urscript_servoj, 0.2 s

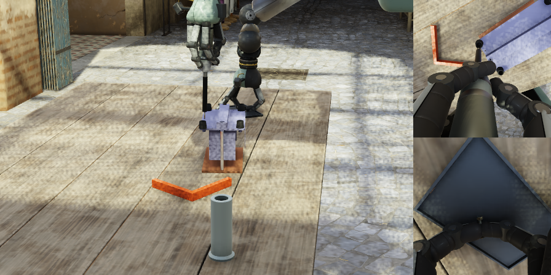R joints 52 58 -81 69 -58 -10 106, 494 -485 5, 4 -2 -100, 98 -17 4, 0, tips 0 -8 128, 23 90 139, 0 4 130, -23 97 134. L joints 108 24 -112 104 -72 12 -131, 505 101 283, 0 2 -100, -50 -87 -1, 24, tips 0 16 144, 23 5 143, 0 -26 148, -23 6 143. Torso joints 829. Camera 193 1647 568, 19 -94 -29, -98 -20 -1
servoj([0.9082, 1.0187, -1.4220, 1.2121, -1.0070, -0.1816, 1.8577]) # right
rq_move(255) # right
set_thumb([0.000, -0.008, 0.128]) # right
set_index([0.023, 0.090, 0.139]) # right
set_middle([0.000, 0.004, 0.130]) # right
set_ring([-0.023, 0.097, 0.134]) # right
servoj([1.8809, 0.4102, -1.9588, 1.8188, -1.2617, 0.2108, -2.2788]) # left
rq_move(206) # left
set_thumb([0.000, 0.016, 0.144]) # left
set_index([0.023, 0.005, 0.143]) # left
set_middle([0.000, -0.026, 0.148]) # left
set_ring([-0.023, 0.006, 0.143]) # left
set_torso([0.829])

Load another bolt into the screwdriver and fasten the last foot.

servoj([0.9101, 1.0136, -1.4231, 1.2021, -1.0122, -0.1763, 1.8542]) # right
set_thumb([0.000, -0.006, 0.127]) # right
set_index([0.023, 0.094, 0.135]) # right
set_middle([0.000, 0.000, 0.127]) # right
set_ring([-0.023, 0.095, 0.136]) # right
servoj([1.8789, 0.4054, -1.9594, 1.8119, -1.2611, 0.2106, -2.2806]) # left
rq_move(237) # left
set_thumb([0.000, -0.001, 0.137]) # left
set_index([0.023, 0.006, 0.143]) # left
set_middle([0.000, 0.000, 0.138]) # left
set_ring([-0.023, 0.007, 0.142]) # left
